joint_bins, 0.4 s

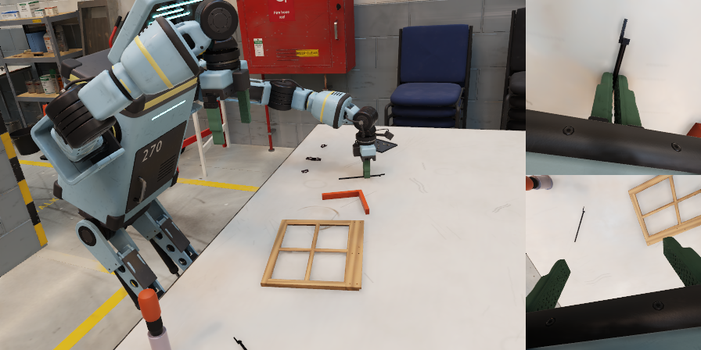R joints 145 41 -89 76 -72 115 -140, 529 -291 452, 0 0 -100, 0 100 0, 110. L joints 96 38 -83 44 -97 76 28, 624 436 12, 0 0 -100, 38 -93 0, 5. Torso joints 416. Base. Camera 977 -1073 755, -41 81 -42, 91 40 -11

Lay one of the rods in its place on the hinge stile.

128 128 128 128 128 128 128 255 130 130 128 131 128 130 129 11 128 128 128 128
